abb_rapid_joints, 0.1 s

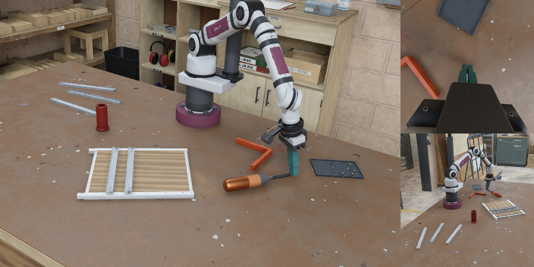R joints -61 53 83 6 51 -111, 183 447 32, -19 14 -97, 59 81 0, 2. Camera 1260 739 690, -77 -44 -46, -52 85 6
MoveAbsJ [-60.9,52.6,83.4,6.2,51.4,-110.6], vmax, fine, tool0;
g_MoveTo 1.8;

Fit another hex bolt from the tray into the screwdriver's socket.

MoveAbsJ [-60.9,52.5,83.4,6.0,51.4,-110.4], vmax, fine, tool0;
g_MoveTo 0.0;
